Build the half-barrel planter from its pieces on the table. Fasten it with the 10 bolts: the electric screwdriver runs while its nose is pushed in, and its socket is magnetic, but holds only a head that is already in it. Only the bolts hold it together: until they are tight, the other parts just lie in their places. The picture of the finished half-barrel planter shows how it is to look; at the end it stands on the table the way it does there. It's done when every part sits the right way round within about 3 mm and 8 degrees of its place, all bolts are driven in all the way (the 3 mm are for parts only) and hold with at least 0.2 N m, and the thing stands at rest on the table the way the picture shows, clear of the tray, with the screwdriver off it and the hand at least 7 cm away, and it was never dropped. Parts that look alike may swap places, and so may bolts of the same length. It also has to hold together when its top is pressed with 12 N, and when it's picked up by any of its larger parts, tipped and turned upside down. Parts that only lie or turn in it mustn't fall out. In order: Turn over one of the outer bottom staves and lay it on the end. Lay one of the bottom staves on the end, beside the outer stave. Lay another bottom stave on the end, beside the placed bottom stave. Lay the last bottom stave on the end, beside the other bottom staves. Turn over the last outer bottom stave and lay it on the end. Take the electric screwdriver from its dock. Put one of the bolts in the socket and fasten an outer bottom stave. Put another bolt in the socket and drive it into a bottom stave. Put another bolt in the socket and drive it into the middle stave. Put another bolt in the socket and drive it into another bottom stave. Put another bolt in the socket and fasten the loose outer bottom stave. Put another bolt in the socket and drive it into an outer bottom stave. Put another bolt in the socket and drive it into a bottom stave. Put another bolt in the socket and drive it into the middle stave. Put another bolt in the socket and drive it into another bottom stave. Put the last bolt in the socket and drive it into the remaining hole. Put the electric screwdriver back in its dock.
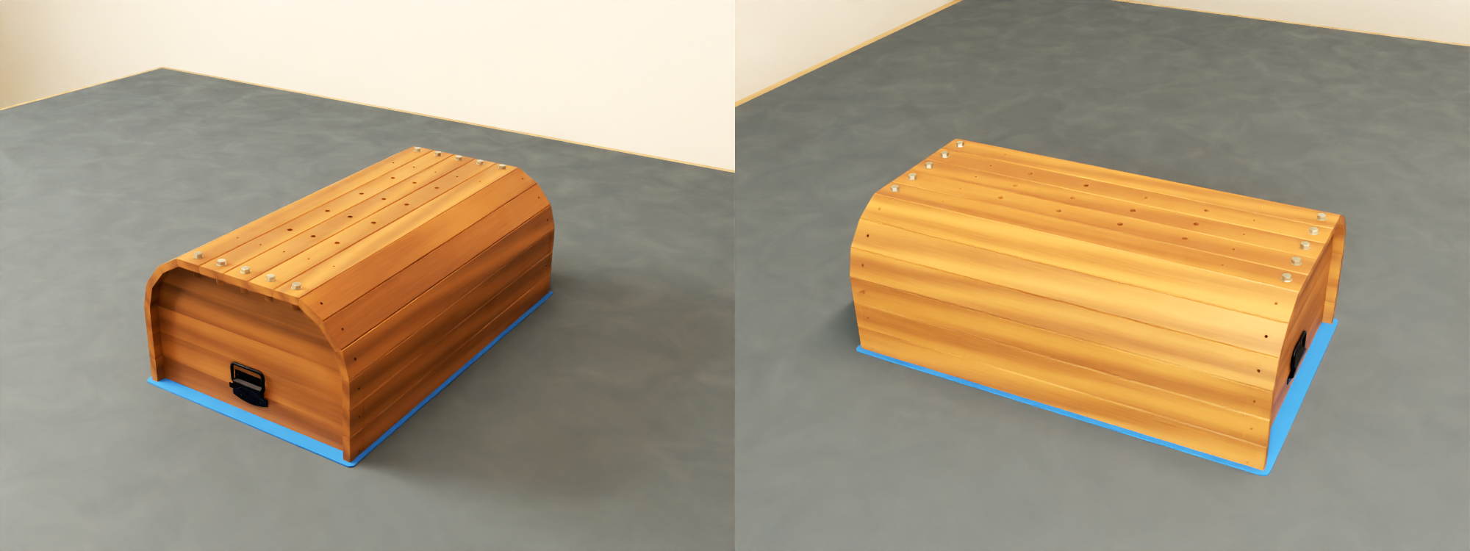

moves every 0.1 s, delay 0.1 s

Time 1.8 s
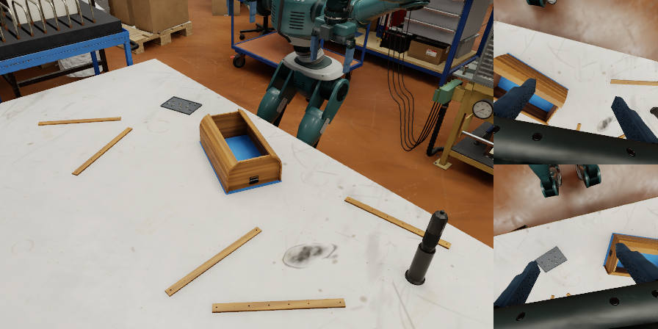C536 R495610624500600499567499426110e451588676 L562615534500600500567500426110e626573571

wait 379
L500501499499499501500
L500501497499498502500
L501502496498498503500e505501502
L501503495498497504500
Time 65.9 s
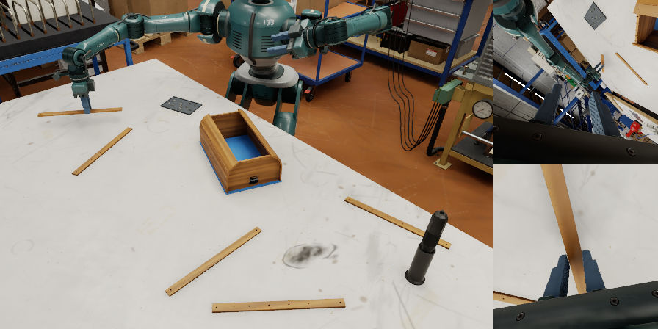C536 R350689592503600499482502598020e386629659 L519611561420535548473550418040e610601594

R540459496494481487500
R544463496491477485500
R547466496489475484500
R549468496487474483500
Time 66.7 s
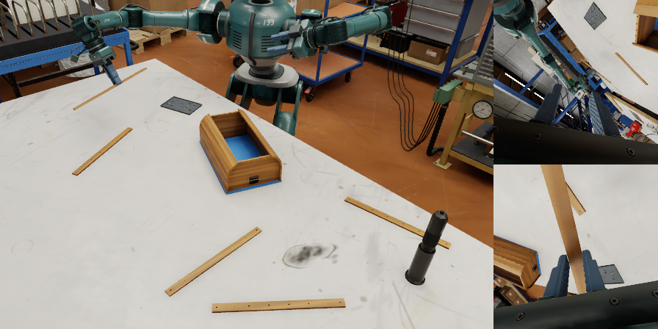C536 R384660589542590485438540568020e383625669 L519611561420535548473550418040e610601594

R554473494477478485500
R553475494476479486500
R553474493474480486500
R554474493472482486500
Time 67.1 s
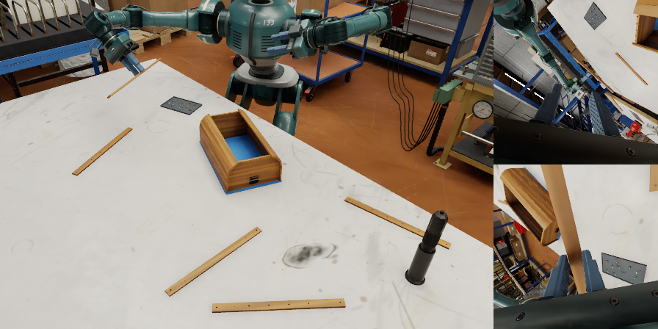C536 R409647587568570477434571522020e382626672 L519611561420535548473550418040e610601594

R555475494470483486500
R554476495470485487500
R552477495470488488500
R552477495469490488500e500510498
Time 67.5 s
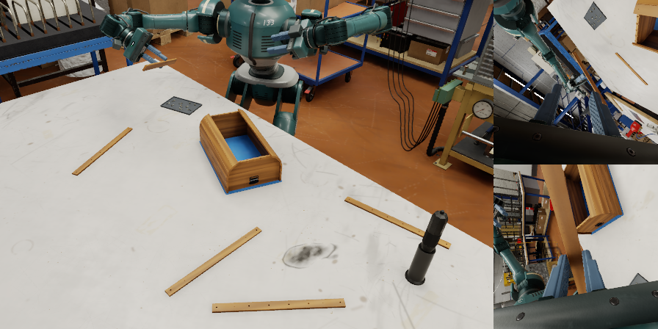C536 R432636585585546472448581475020e382631672 L519611561420535548473550418040e610601594

R554478494467492488500
R556479494468494488500
R556481494472495489500
R554483493477497491500
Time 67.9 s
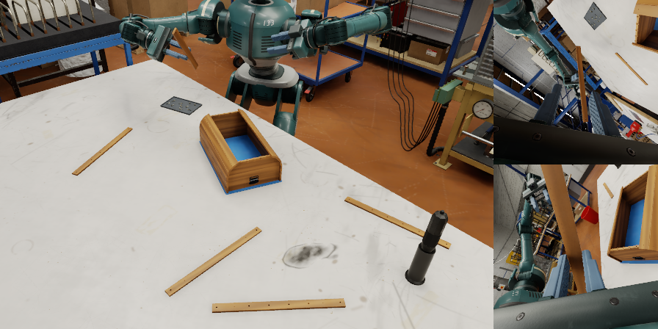C536 R451628583593521469463570439020e382636670 L520611561420535548473550418040e610601594

R553486492483499494500
R547489492489500496500
R538492494
R526495495e506494483
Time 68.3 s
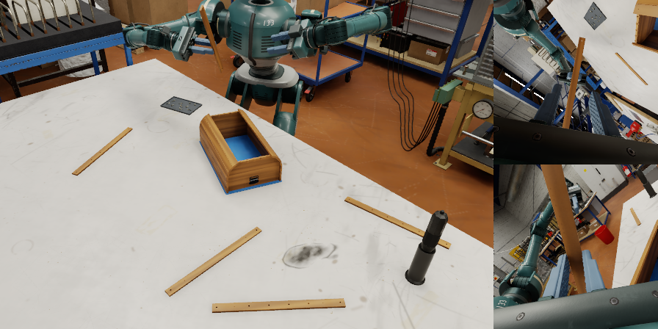C536 R476621580595501469473551418020e386641658 L520611561420535548473550418040e610601594

R517496496
R509498498
R504499499
hold
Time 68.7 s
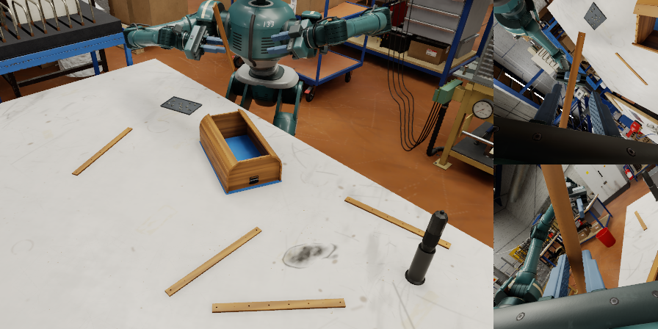C536 R484619578595500469473550418020e388639653 L520611561420535548473550418040e610602594

R500500500
hold
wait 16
L498500501500500501500
L494501502501499502500
